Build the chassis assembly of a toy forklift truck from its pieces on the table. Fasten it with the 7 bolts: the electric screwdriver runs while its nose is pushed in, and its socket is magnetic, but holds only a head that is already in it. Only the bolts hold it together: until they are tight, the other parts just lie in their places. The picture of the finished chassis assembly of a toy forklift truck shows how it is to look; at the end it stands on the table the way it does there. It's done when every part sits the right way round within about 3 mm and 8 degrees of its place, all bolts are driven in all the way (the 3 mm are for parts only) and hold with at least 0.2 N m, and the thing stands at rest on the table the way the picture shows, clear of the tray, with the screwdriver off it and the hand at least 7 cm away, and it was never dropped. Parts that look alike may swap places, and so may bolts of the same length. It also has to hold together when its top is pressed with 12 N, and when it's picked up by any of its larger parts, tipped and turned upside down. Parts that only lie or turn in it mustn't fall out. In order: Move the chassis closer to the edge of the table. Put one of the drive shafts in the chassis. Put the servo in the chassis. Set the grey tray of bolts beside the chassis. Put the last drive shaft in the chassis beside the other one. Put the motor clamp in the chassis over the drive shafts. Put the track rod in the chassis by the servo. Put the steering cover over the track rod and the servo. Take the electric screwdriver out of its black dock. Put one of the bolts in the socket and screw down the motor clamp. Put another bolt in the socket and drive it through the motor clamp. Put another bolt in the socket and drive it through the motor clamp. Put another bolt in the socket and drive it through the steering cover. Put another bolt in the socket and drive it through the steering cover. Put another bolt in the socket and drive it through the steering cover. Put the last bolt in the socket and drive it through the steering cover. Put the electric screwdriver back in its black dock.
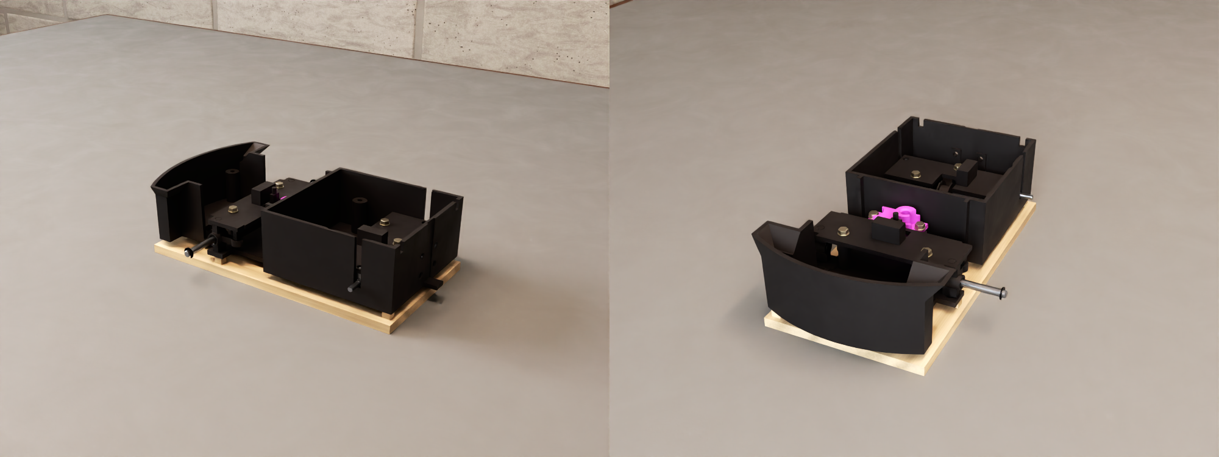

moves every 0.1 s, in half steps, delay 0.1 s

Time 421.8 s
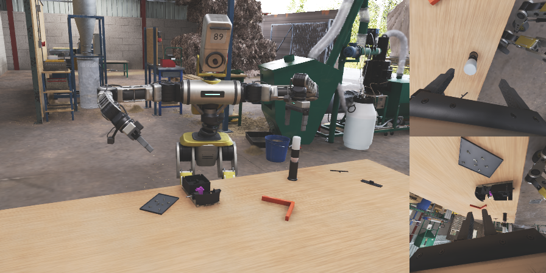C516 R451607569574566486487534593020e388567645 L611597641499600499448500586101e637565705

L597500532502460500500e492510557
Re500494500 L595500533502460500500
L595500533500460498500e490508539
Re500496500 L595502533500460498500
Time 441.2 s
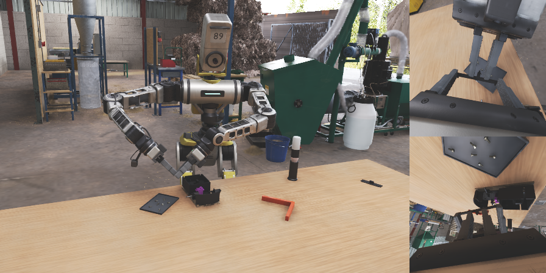C516 R475628564574566486487533594020e398575631 L475630563433566467487533593088e569583624

R500502500500502500480
hold
hold
hold
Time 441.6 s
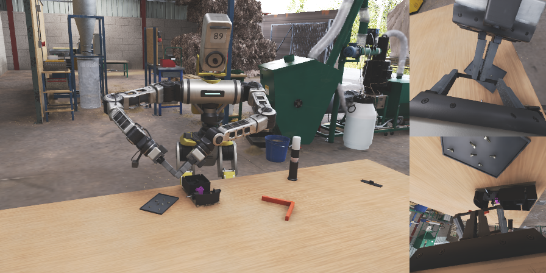C516 R475629564573566486488533594006e398575631 L475630563433566467487533593088e569583624

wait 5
L500500500500500500522
hold
hold
hold
L502500500
L509492504
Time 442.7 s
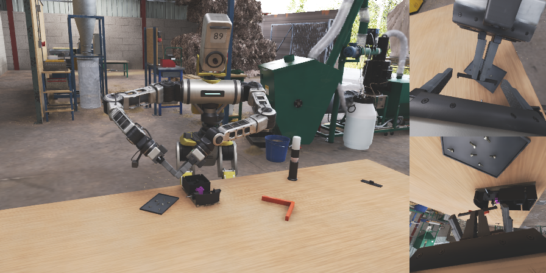C516 R475629564573566486488533594006e398575632 L475630563433566467487533593110e569583624

L516484507
L516482509
L514486507
L507492505
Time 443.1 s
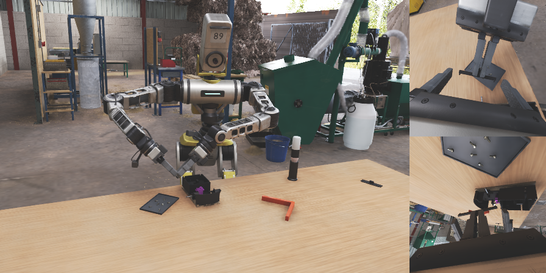C516 R475629564573566486488533594006e398575632 L478627565433566467487533593110e574581624

hold
hold
hold
Re499518504 Le498514502
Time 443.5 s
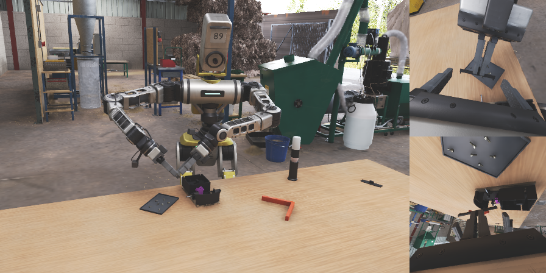C516 R475629564573566486488533594006e398575632 L478627565433566467487533593110e574581624

hold
hold
hold
hold
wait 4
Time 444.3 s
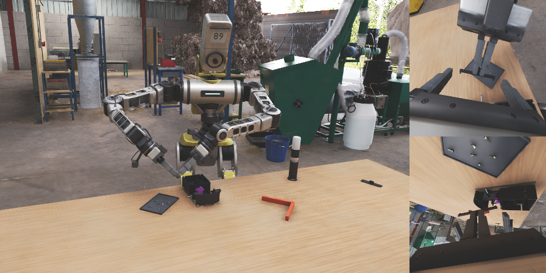C516 R475629564573566486488533594006e398577632 L478627565433566467487533593110e574583625

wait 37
R502500500496496501500 L505496503
R504500501489488504500 L518484508
R507502505478478511500 L532466514
R511504506466466515500 L534440517
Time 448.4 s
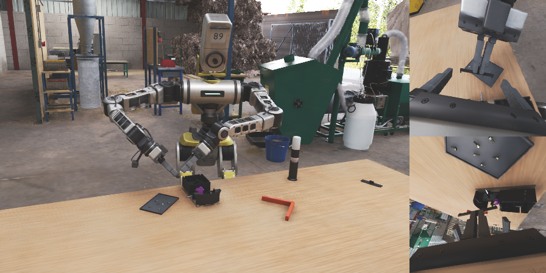C516 R476629564572568486478541589006e399577632 L482623567433566467487533593110e579581625

R513506503459456519500 L530420518500502498500
R513506503455452520500 L521408514497506495500
R513504503455450520500 L521408512492512491500
R513504505458448521500 L535420521482524481500
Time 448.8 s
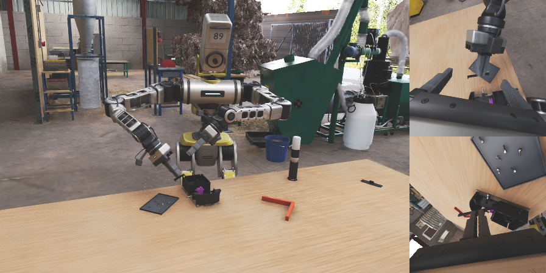C516 R479630565565575488440561552006e401577630 L489602571434568468496539592110e586571626

R513504505458448521500 L553440529471536471500
R513504505459448521500 L565466535469544468500
R511504506461446521500 L569486536468548466500
R514504507463444518500 L570498538468550466500
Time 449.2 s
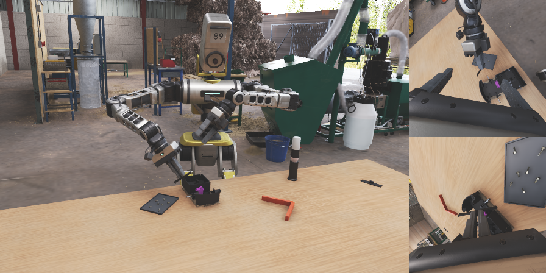C516 R482631566559580489420559510006e403577627 L501595577441575471531554578110e595563629

R514504507463444518500e514492487 L568504539470552465500
R513504505463442520500 L567506537472554467500
R513506505465442520500 L567504537474554467500
R513506505467442519500 L567502537475554469500
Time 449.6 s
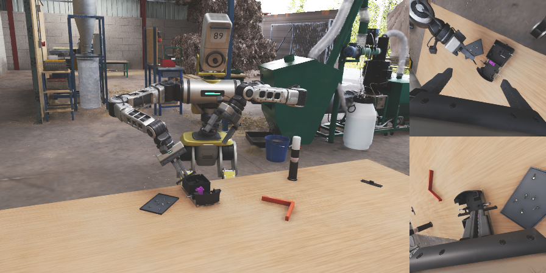C516 R485632568551586491420543459006e406575624 L516596586450583476570555545110e605560635

R513504503469440517500 L568500539477556470500
R513504503471438518500 L570502538479558470500
R513504503471438518500 L569504536480558472500
R513506505473438518500 L569504536482560473500
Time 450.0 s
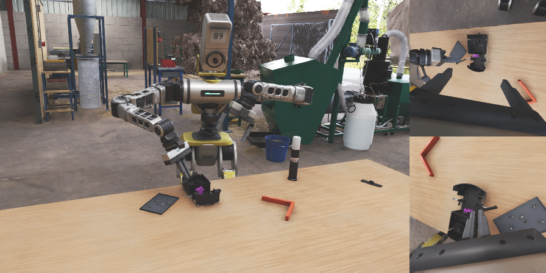C516 R488633569543590492445520419006e411575621 L531596594460589481591541501110e614559642

R513506505475438518500 L570502538482560473500
R513504503475438516500 L568502541484562473500
R513504503477436515500 L568502541486562474500
R513504505479434517500e523488485 L567502537489562476500e528492537
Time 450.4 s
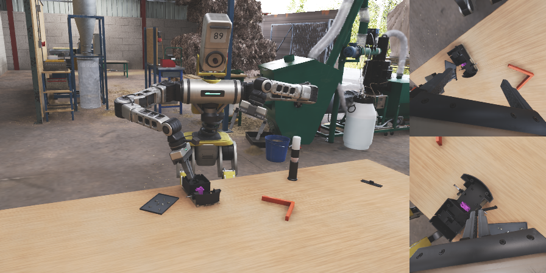C516 R490634570535594494488498401006e415575618 L546596603470594485587520454110e621559651

R511504506479434517500 L567502535491564475500
R511504506481434516500 L565502537493564475500
R514506507485434515500 L566502541493564477500
R513504505485434515500 L568502543496564480500
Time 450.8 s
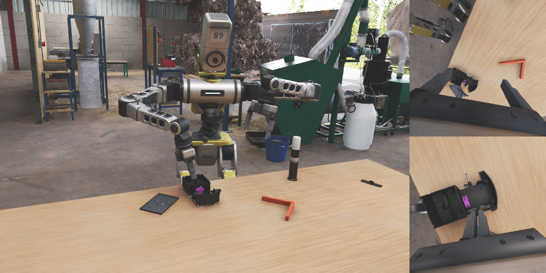C516 R493635571526597496539486409006e421573615 L561597612481598491557503418110e627558659

R513504505484434514500 L568502543498564480500
R511504506488432513500 L568502541500566480500
R511502506489432515500 L567502537502566481500
R513502505491432514500 L564500531503560485500
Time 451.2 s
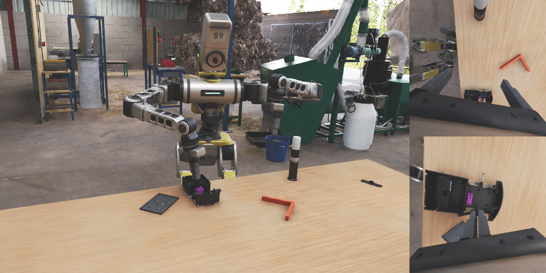C516 R496636572517598497580484442006e426572612 L576597621492600497510497401110e632560669

R513504505493432514500 L555498527503552487500
R513504505495432513500 L539500520504540489500
R513504503495432513500 L525500513503526493500
R513506505496432511500 L511500506
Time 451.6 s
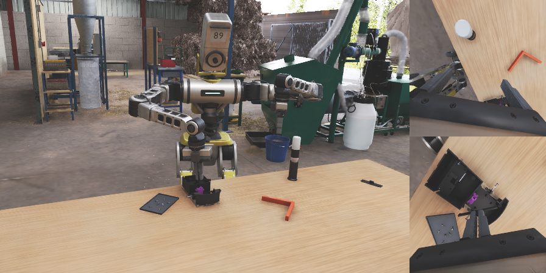C516 R499637573508600499599492490006e433571610 L585597625499600500479500402110e634561675

R511508506498436511500 L502500502502502498500
R509512504500442510500 L500500500
R509516504500454508500
R507526505501472504500
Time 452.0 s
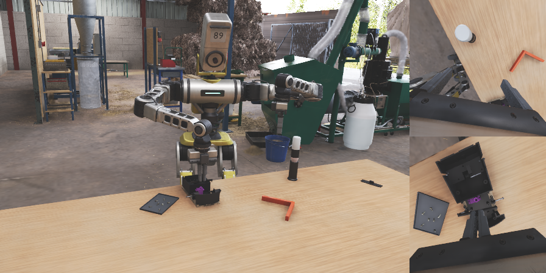C516 R501639574501600500594499533006e439572609 L586597625500600501478501402110e634561675

R503530503500488502500
R500520502
R502504500
hold
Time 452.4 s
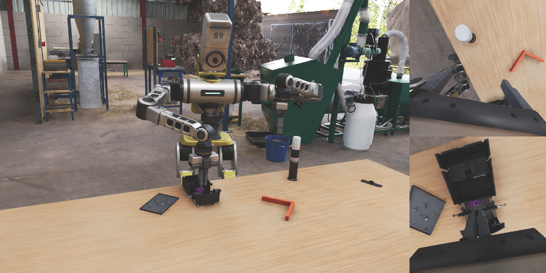C516 R502644575500600501593500538006e440574609 L586597625500600501478501402110e634561675

hold
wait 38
R500506500
R498518502
R498526502
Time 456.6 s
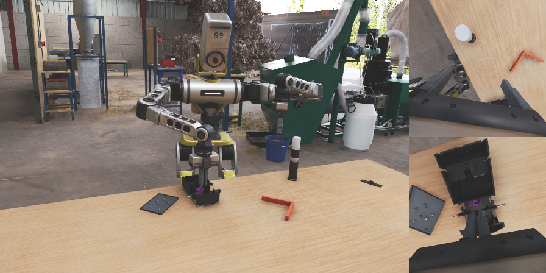C516 R502645575500600501593500538006e440575609 L586597625500600501478501402110e634561675

R498524500
R498520500498500500500
R500516500
R500510500
